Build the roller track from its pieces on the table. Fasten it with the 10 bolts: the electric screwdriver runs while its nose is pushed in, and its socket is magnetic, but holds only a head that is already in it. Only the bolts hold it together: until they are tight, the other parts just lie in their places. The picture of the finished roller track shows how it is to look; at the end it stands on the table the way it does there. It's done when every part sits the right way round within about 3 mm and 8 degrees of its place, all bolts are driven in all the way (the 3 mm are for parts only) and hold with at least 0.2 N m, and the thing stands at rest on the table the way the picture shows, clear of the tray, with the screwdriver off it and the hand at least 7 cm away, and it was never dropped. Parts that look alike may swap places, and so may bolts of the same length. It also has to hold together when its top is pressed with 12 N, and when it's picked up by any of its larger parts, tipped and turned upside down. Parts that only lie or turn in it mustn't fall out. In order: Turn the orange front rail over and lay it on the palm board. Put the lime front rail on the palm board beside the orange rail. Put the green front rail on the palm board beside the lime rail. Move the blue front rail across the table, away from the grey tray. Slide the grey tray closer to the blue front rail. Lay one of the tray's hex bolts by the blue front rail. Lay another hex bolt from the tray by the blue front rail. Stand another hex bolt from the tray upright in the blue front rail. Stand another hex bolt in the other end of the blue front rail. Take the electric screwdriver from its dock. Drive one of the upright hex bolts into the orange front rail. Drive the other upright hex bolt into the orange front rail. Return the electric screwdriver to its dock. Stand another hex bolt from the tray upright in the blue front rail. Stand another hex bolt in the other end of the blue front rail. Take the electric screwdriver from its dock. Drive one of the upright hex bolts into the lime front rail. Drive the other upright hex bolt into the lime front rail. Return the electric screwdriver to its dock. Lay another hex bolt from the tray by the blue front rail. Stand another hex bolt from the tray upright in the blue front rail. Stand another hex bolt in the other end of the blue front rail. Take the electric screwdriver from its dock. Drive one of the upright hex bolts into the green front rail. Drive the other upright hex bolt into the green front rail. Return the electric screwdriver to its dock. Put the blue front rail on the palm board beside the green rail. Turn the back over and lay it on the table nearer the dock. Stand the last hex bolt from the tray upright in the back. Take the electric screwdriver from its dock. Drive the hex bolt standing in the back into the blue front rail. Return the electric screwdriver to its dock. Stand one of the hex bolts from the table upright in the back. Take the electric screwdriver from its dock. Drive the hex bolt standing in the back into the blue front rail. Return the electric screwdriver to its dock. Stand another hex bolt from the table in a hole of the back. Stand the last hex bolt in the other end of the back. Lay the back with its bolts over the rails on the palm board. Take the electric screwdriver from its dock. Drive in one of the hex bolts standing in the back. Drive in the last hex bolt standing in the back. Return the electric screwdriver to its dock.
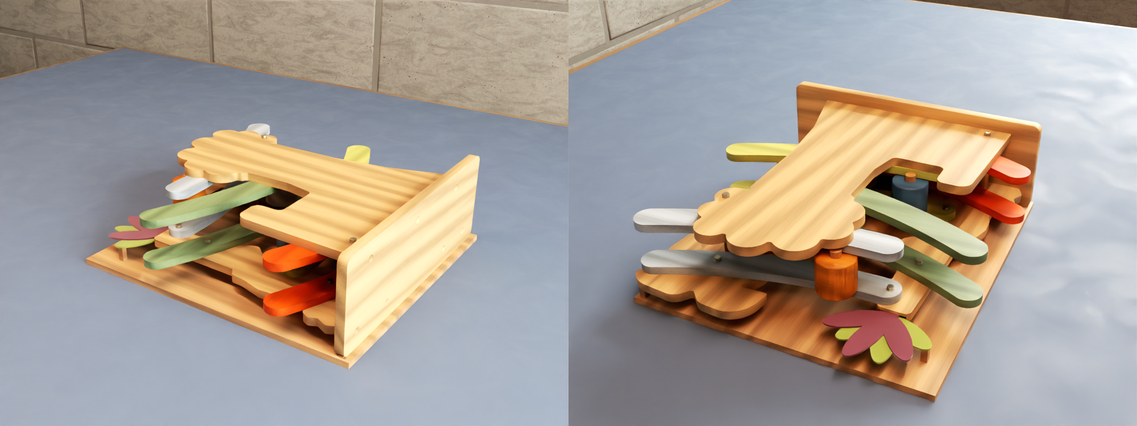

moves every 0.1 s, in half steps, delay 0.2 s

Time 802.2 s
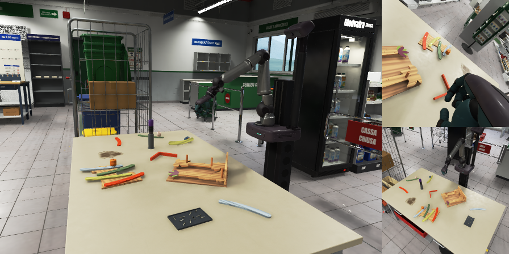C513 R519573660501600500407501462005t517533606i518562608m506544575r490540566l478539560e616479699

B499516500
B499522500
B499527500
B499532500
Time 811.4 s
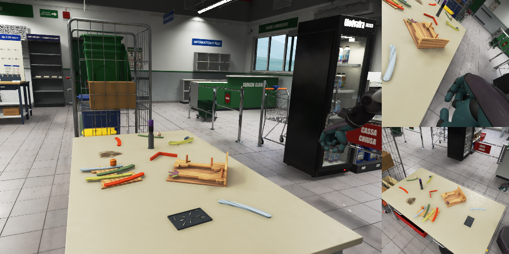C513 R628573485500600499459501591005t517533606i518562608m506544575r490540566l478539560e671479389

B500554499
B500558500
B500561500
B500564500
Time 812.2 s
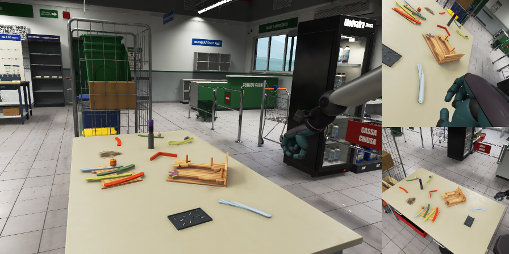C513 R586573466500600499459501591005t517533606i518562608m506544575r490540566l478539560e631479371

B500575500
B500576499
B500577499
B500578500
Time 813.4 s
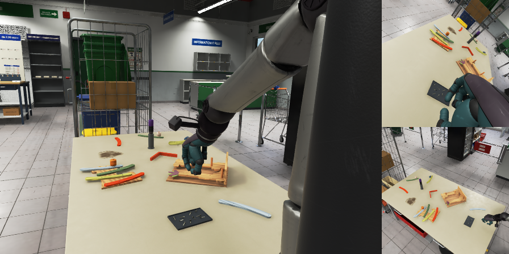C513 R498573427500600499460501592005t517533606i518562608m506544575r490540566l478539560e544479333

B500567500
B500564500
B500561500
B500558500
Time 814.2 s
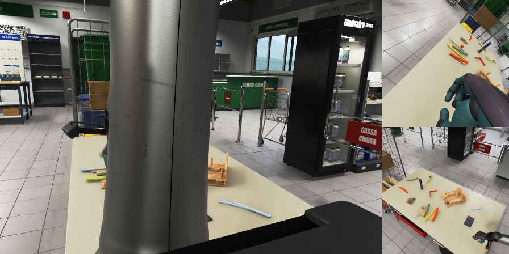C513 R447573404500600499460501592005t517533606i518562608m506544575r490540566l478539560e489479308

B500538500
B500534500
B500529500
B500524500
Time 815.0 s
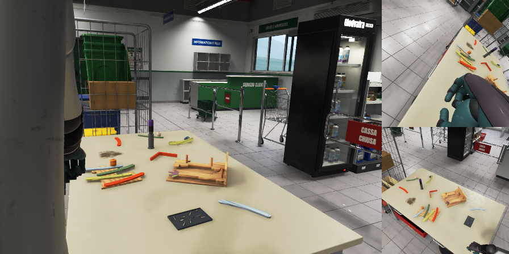C513 R425573394500600499460501592005t517533606i518562608m506544575r490540566l478539560e468479299

B500502497
B500504492
B500509485
B500513478
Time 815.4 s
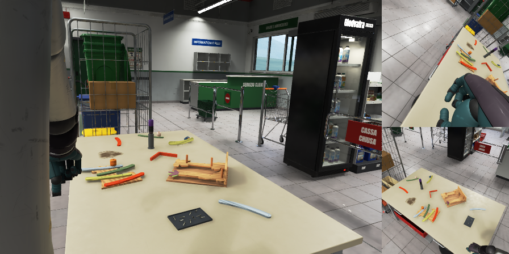C513 R424573394500600499461501592005t517533606i518562608m506544575r490540566l478539560e465479297

B501518471
B501521464
B501525458
B501528452
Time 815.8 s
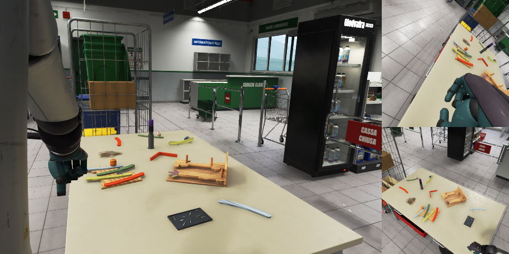C513 R428573394500600499468500595005t517533606i518562608m506544575r490540566l478539560e461479295

B502532446
B502535441
B502538436
B502540431
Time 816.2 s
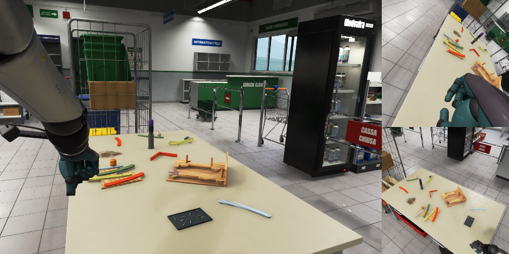C513 R435573395500600499483500599005t517533606i518562608m506544575r490540566l478539560e452479292

B503543427
B503545423
B504547420
B504548418
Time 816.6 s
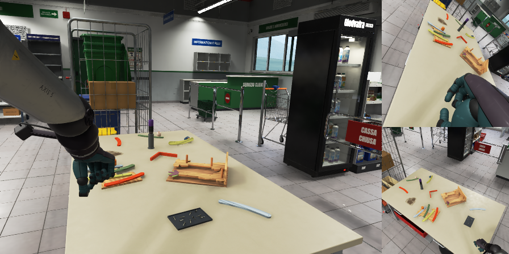C513 R444573394500600500505500600005t517533606i518562608m506544575r490540566l478539560e440479289

B504550416
B504550414
B504551412
B504551412
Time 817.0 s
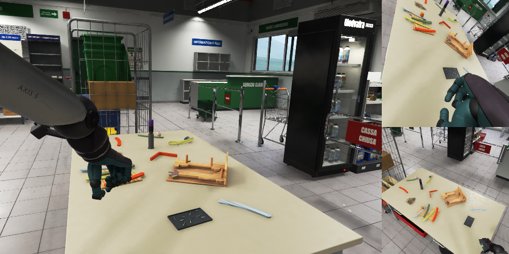C513 R454573391500600500526500597005t517533606i518562608m506544575r490540566l478539560e429479290

B504551413
B504551414
B504550415
B504549416
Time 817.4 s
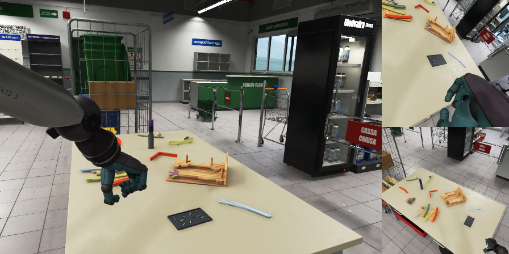C513 R465573384499600500552500585005t517533606i518562608m506544575r490540566l478539560e410479295

B504547419
B503546422
B503544426
B503541429
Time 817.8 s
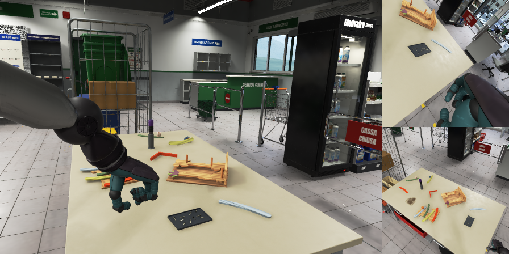C513 R472573376499600500571500570005t517533606i518562608m506544575r490540566l478539560e398479302

B503538434
B502536439
B501533444
B501529449
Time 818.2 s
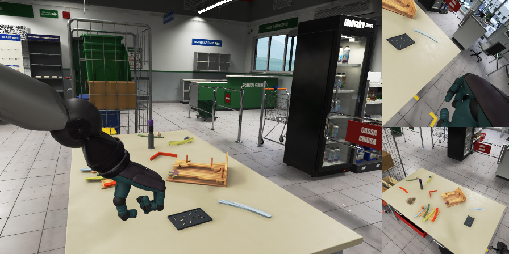C513 R477573368499600500583501555005t517533606i518562608m506544575r490540566l478539560e390479310

B501526456
B501522462
B501519469
B500514475
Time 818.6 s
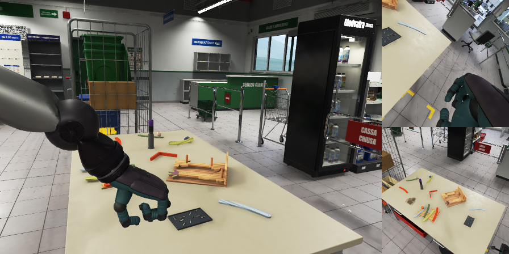C513 R479573362499600500590500543005t517533606i518562608m506544575r490540566l478539560e385479317

B500510482
B500506489
hold
hold
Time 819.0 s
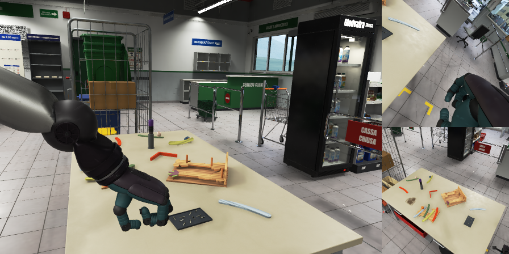C513 R480573359499600500592500538005t517533606i518562608m506544575r490540566l478539560e383479320

hold
hold
hold
hold
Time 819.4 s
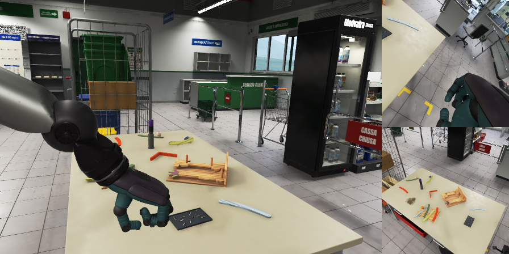C513 R480573359499600500592501538005t517533606i518562608m506544575r490540566l478539560e383479320

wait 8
B500502500
B500506500
B501511500
B501515500
B501519499
B501522499
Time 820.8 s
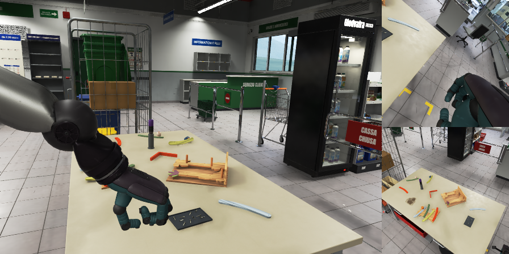C513 R479573362499600500592500538005t517533606i518562608m506544575r490540566l478539560e382479323

B502526499
B502530500
B502534499
B502538499
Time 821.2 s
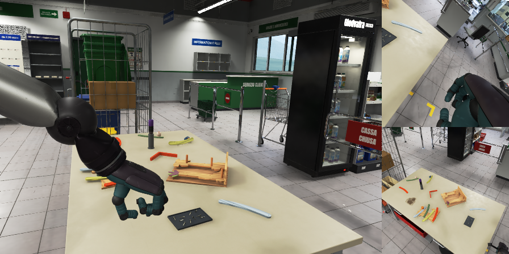C513 R476573371499600500593500538005t517533606i518562608m506544575r490540566l478539560e379479333

B502541499
B502544499
B503547499
B503551499
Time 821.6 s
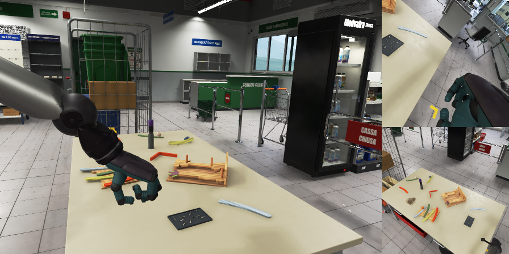C513 R471573386499600500593501538005t517533606i518562608m506544575r490540566l478539560e373479349

B503554499
B503557498
B503560498
B503562498
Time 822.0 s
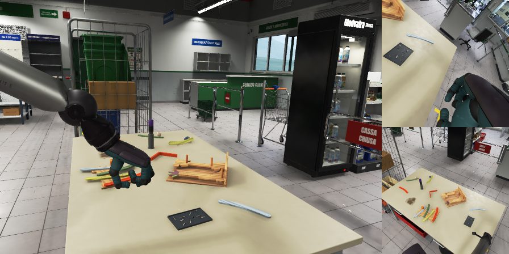C513 R464573407499600500593501537005t517533606i518562608m506544575r490540566l478539560e366479371

B504564499
B504567499
B504569498
B504571498
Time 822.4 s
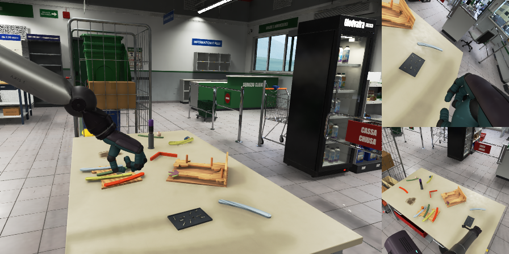C513 R455573431499600500593500537005t517533606i518562608m506544575r490540566l478539560e357479396

B504572498
B504574498
B505575498
B505576498
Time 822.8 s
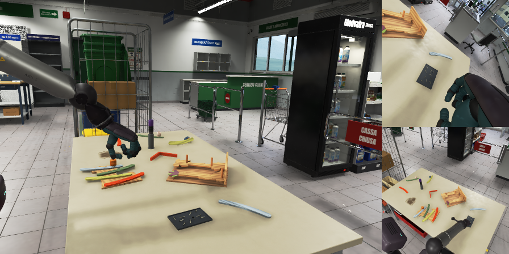C513 R446573459499600500593501536005t517533606i518562608m506544575r490540566l478539560e347479425

B504577498
B504578498
B504578498
B504578498
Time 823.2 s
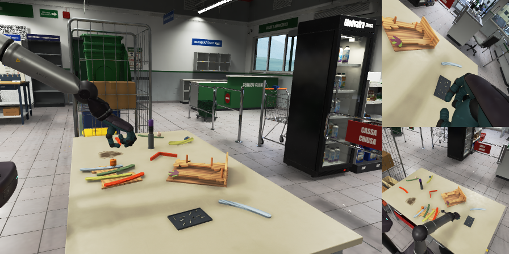C513 R436573489499600500593501536005t517533606i518562608m506544575r490540566l478539560e337479456

B504578498
B505579498
B505578498
B505577498
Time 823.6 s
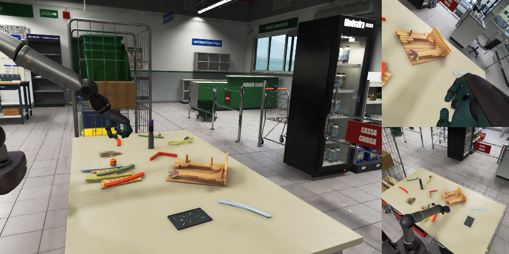C513 R426573520499600500594500535005t517533606i518562608m506544575r490540566l478539560e327479487

B504576499
B504576499
B504575498
B504573498
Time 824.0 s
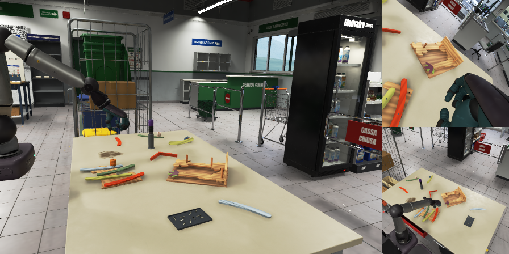C513 R417573551499600500594501535005t517533606i518562608m506544575r490540566l478539560e317479518

B504571498
B504569498
B504567498
B504565499
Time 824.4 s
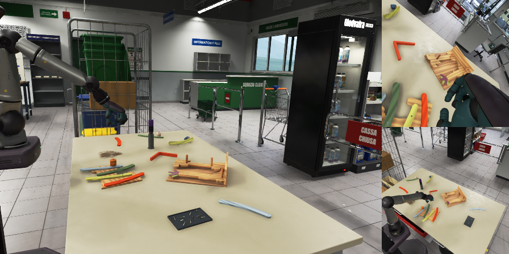C513 R408573579499600500594500534005t517533606i518562608m506544575r490540566l478539560e308479547

B504563499
B503561498
B503558498
B503555499
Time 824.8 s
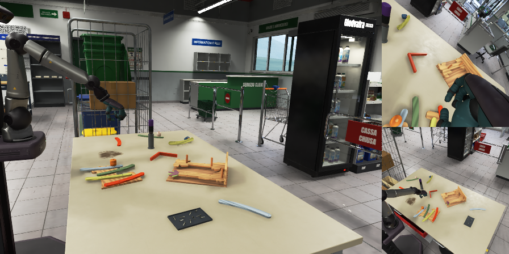C513 R400573605499600500594501534005t517533606i518562608m506544575r490540566l478539560e301479572

B503552499
B503549499
B503546499
B502542499
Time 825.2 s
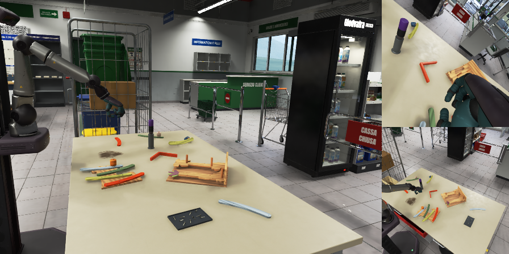C513 R394573626499600500594501533005t517533606i518562608m506544575r490540566l478539560e294479594

B502538499
B502535499
B502532499
B502528499
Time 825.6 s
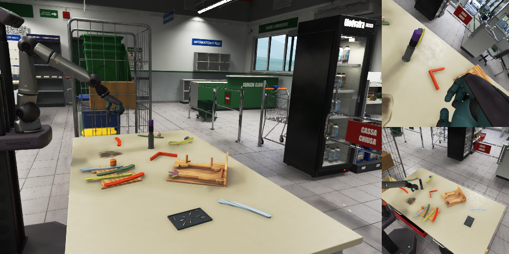C513 R389573643499600500594500533005t517533606i518562608m506544575r490540566l478539560e290479610

B501524499
B501520499
B501516500
B501511500
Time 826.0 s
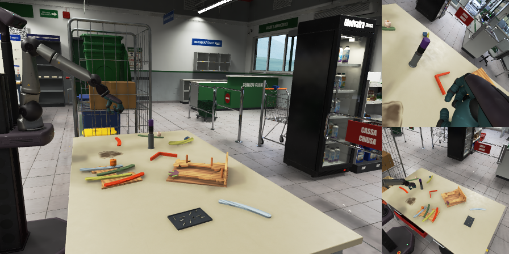C513 R386573653499600500594501533005t517533606i518562608m506544575r490540566l478539560e287479620

B500507500
B500504500
hold
hold
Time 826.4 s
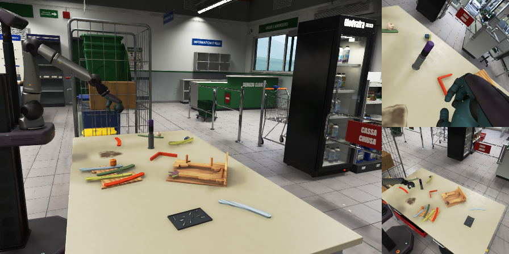C513 R384573657499600500594501533005t517533606i518562608m506544575r490540566l478539560e286479623

hold
hold
hold
hold
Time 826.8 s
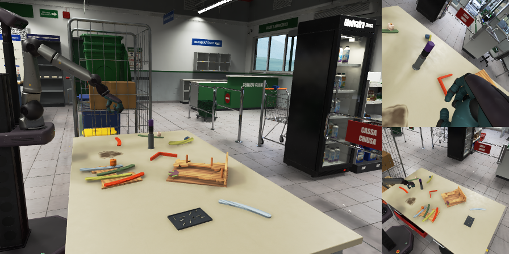C513 R384573658499600500594501533005t517533606i518562608m506544575r490540566l478539560e286479623

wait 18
R499498502
R496498509497500501500
R496502524493498503500
R494510542488496507500
R494526563486496507500t500499500i500501500
R493542584481494507500
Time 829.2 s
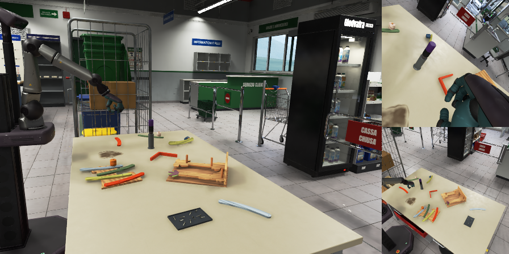C513 R384574661498600497594503534005t517533606i518562608m506544575r490540566l478539560e287479624

R488558598480494506500t500497501i499503500
R485566603479494503500
R481572605480494501500t500496500i499504500
R480572604481492500500i500502500
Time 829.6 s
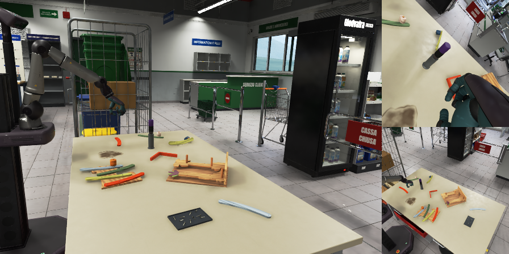C513 R382583676494599485593511536009t517530607i518564608m506544575r490540566l478539560e298481630

R480570604481492497500t500496500i500503500
R480568599482492495500
R480568599481492492500t500496500i500503500
R477568600481492490500
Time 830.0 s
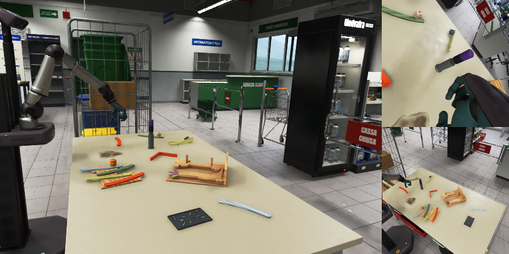C513 R380595694495596473591515539015t517526606i517567608m506544575r490540566l478539560e308487644

R472568604480492487500t499497500i499504500e526554606
R467564608478492486500
R464560610479492484500t499497500i499503500
R462556609478492483500t500498500
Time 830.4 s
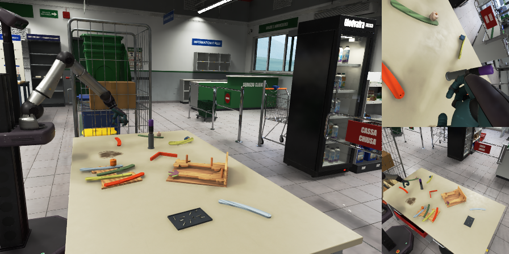C513 R376607712503592461590515541020t517523606i517571608m506544575r490540566l478539560e313496662

R460554608477492480500t500498500
R457556606477492477500
R455560602476492475500
R452568595474492474500
